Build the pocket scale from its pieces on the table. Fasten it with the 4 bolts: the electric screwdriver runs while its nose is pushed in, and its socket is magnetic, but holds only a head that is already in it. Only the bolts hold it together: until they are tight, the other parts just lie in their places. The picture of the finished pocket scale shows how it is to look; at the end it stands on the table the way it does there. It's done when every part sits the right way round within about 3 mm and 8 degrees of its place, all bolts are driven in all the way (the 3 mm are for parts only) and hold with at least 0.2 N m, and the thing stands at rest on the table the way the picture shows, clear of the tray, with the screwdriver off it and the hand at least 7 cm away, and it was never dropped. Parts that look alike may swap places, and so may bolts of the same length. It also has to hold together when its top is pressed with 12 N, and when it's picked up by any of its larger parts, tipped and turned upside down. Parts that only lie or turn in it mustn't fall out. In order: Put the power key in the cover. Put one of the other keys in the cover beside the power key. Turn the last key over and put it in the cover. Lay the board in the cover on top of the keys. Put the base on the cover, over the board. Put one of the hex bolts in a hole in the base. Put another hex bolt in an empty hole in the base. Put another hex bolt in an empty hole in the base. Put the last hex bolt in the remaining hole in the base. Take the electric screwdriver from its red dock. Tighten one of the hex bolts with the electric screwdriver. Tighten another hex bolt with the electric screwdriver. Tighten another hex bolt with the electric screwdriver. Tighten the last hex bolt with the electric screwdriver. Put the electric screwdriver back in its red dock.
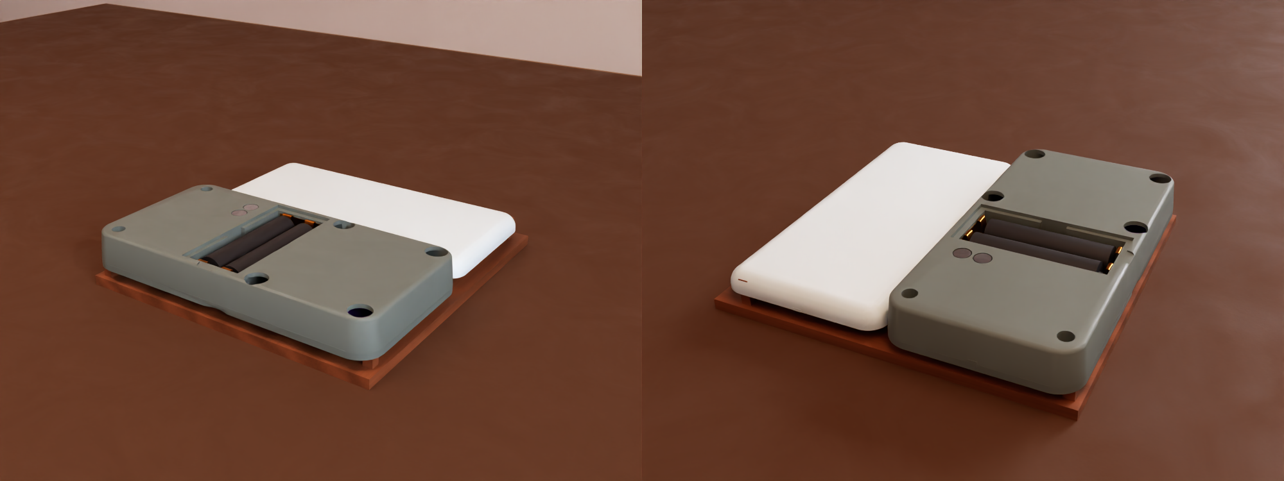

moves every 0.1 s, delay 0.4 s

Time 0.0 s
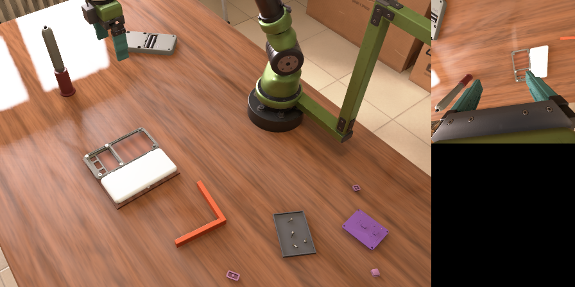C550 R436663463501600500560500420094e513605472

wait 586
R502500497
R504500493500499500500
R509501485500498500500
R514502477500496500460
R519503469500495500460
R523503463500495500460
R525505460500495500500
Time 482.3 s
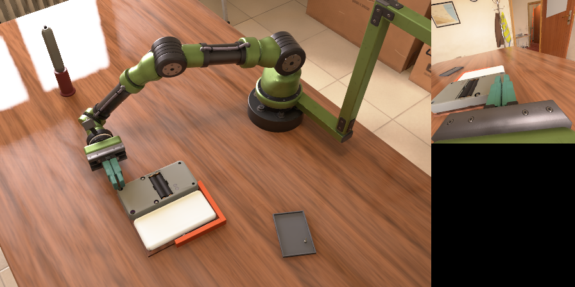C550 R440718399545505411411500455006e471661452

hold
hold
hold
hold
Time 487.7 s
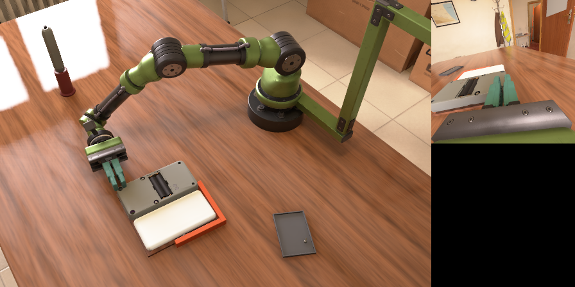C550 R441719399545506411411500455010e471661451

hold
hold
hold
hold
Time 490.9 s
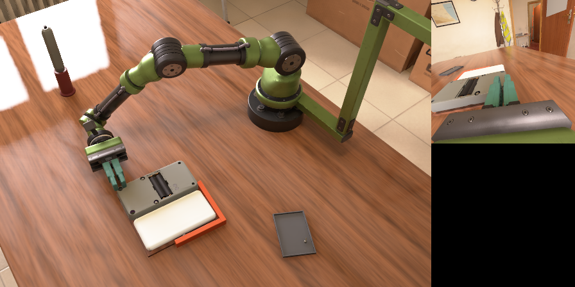C550 R441719399545506411411500455010e471661451

hold
hold
hold
hold
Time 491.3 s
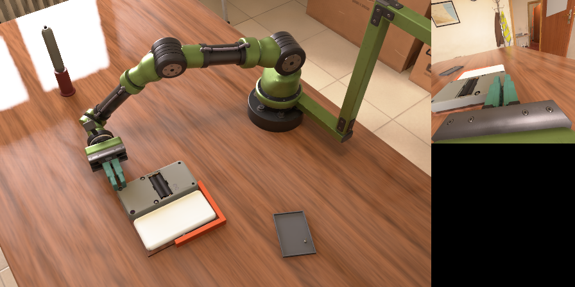C550 R441719399545506411411500455010e471661451

hold
hold
hold
hold
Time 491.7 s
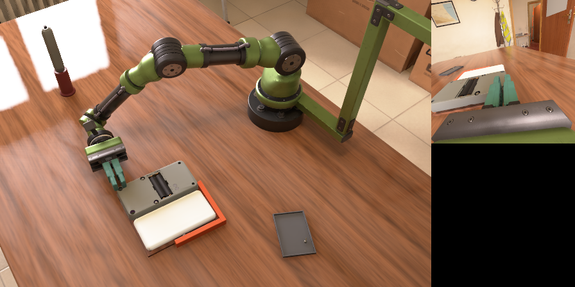C550 R441719399545506411411500455010e471661451

hold
hold
hold
hold
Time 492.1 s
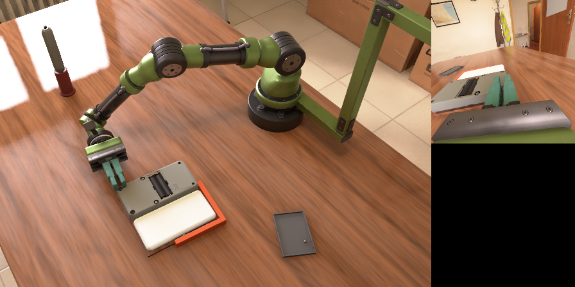C550 R441719399545506411411500455010e471661451

hold
hold
hold
hold
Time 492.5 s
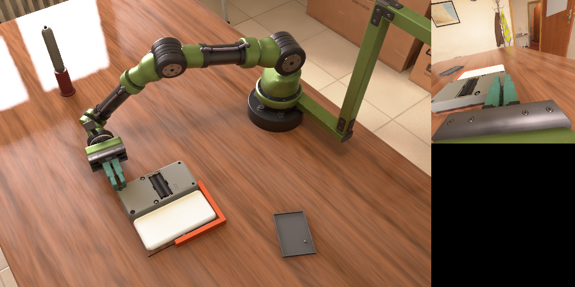C550 R441719399545506411411500455010e471661451

hold
hold
hold
hold
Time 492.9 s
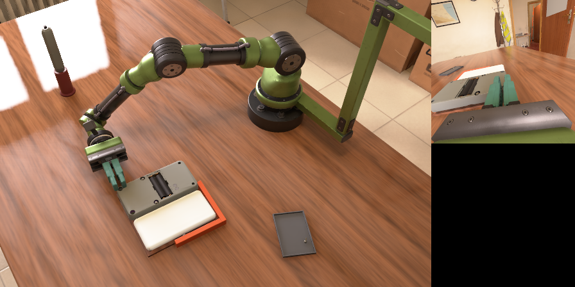C550 R441719399545506411411500455010e471661451

hold
hold
hold
hold
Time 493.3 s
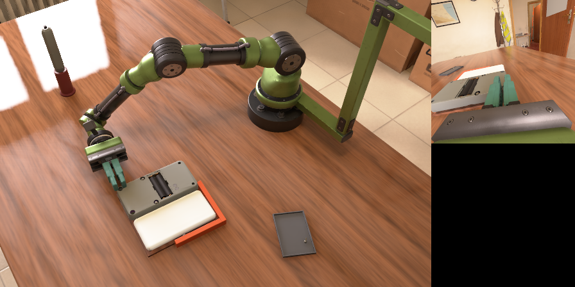C550 R441719399545506411411500455010e471661451

hold
hold
hold
hold
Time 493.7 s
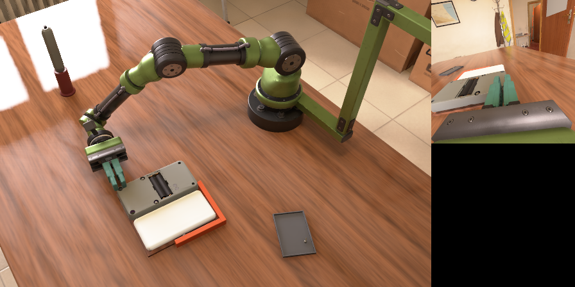C550 R441719399545506411411500455010e471661451

hold
hold
hold
hold
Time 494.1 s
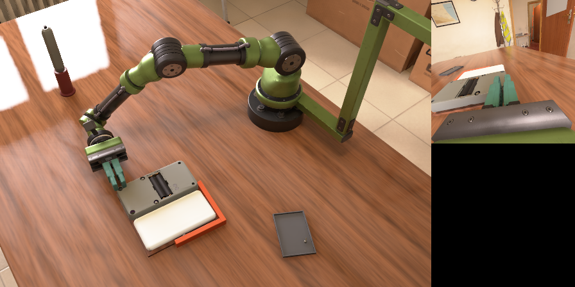C550 R441719399545506411411500455010e471661451

hold
hold
hold
hold
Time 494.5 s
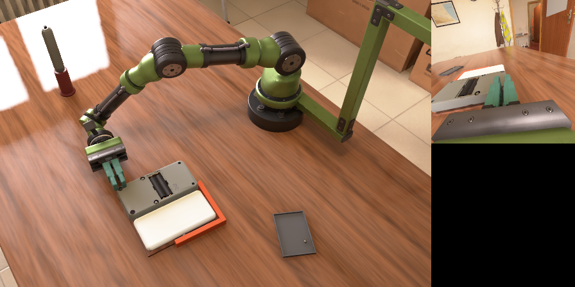C550 R441719399545506411411500455010e471661451

hold
hold
hold
hold
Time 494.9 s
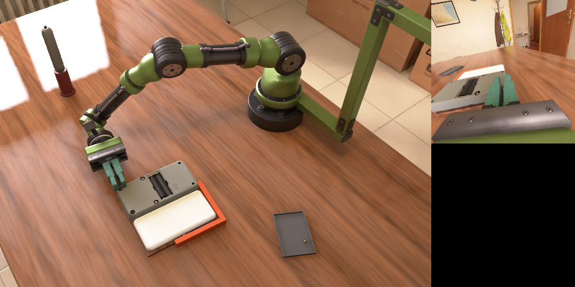C550 R441719399545506411411500455010e471661451

hold
hold
hold
hold
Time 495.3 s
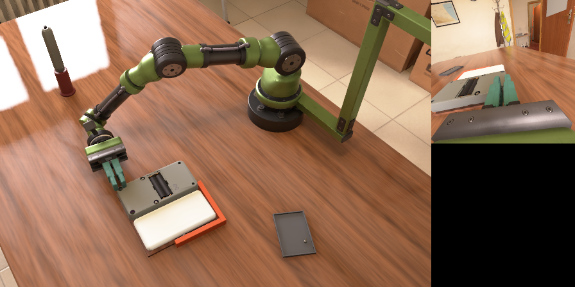C550 R441719399545506411411500455010e471661451

hold
hold
hold
hold
